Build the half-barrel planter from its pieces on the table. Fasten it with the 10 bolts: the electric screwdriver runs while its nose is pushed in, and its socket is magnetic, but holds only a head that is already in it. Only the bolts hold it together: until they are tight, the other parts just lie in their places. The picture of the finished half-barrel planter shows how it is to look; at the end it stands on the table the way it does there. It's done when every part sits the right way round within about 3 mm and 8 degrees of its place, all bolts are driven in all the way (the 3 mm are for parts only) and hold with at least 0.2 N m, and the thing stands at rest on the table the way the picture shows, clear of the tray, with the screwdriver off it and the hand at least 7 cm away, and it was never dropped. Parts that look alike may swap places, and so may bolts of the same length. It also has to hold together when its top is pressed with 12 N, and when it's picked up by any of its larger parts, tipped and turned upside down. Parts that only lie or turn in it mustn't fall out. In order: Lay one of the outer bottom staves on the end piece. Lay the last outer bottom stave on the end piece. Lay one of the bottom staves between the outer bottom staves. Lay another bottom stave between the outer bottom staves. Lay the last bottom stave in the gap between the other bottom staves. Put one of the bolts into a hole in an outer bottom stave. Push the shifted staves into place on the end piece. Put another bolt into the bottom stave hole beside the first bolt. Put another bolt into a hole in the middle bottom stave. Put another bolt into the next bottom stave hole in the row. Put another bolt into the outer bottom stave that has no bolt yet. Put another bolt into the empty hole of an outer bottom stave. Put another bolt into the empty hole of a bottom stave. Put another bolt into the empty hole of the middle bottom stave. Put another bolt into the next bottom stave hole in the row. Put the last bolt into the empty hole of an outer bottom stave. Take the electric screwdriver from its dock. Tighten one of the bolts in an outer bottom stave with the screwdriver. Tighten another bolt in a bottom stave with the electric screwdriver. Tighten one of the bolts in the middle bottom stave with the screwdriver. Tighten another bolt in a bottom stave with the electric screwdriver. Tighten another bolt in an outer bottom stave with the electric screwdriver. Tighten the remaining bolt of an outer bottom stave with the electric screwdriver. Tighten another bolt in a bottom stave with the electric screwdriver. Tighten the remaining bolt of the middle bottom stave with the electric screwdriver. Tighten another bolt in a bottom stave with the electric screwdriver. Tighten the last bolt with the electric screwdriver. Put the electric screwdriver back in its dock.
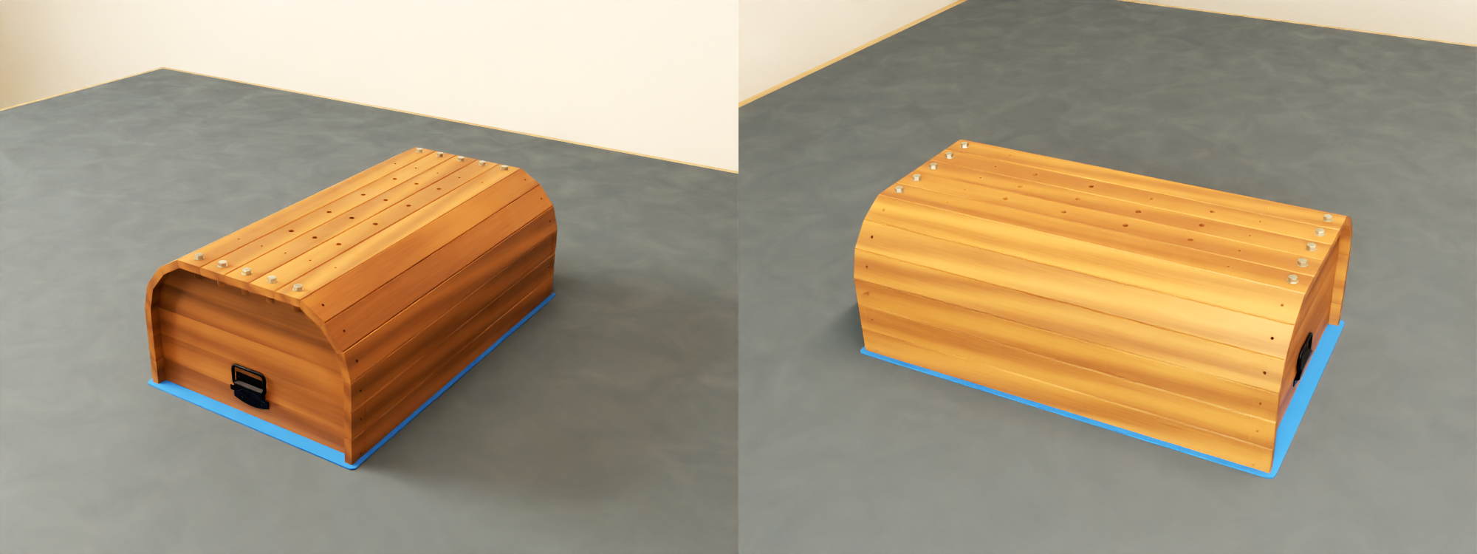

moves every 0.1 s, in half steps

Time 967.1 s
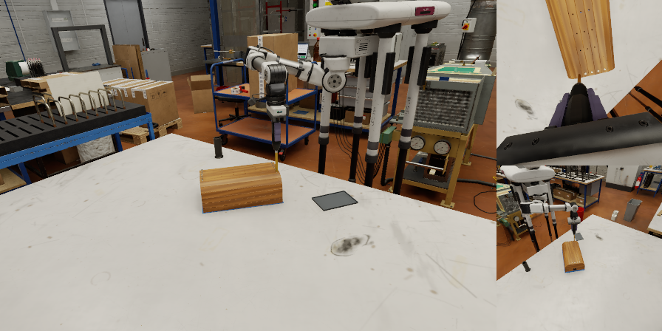C525 R520601524499600500485500599031e506538613

hold
R500508500
hold
hold
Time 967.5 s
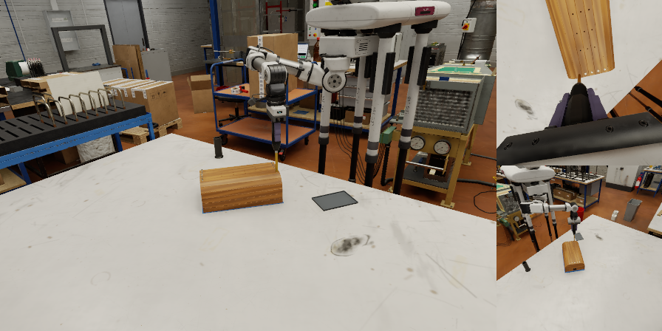C525 R520601524499600500485500599031e506539613

hold
hold
hold
hold
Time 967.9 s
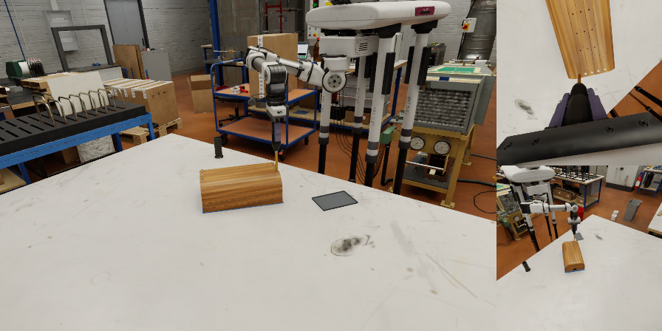C525 R520601524499600500485500599031e506539613

R498508501
hold
hold
hold
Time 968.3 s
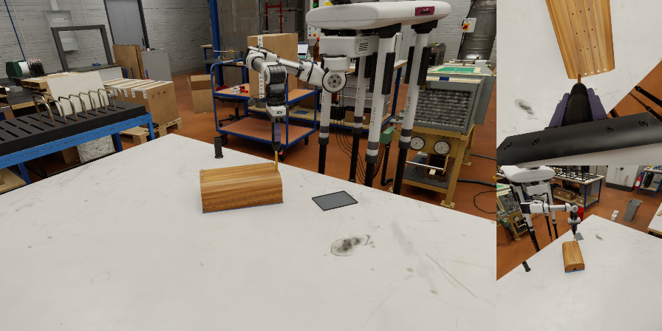C525 R520602524500600500485500599031e506539613

hold
hold
hold
hold
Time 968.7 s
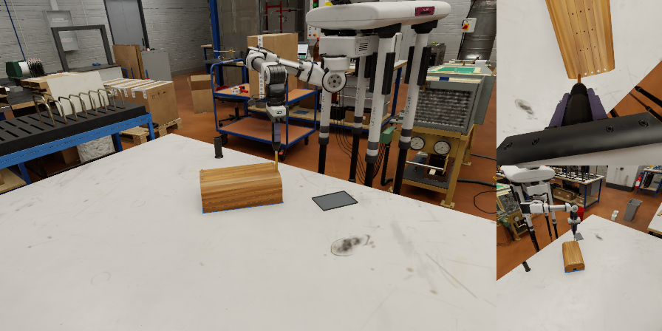C525 R520602524500600500485500599031e506539613

R500508500
hold
hold
hold
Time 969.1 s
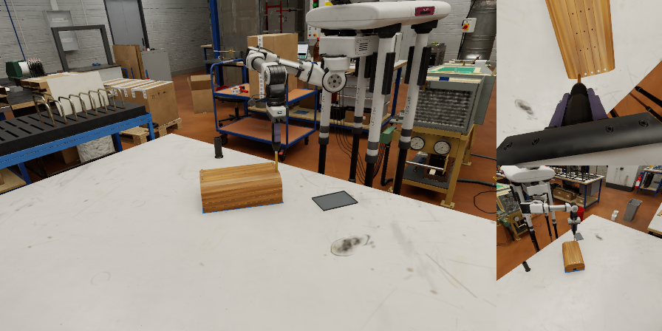C525 R520602524500600500485500599031e506539613

hold
hold
hold
hold
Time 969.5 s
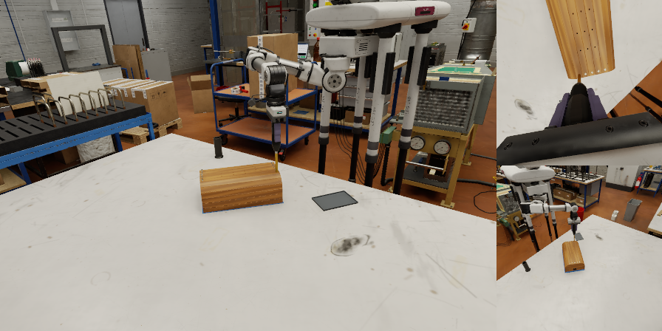C525 R520602524500600500485500599031e506539613

hold
hold
hold
hold
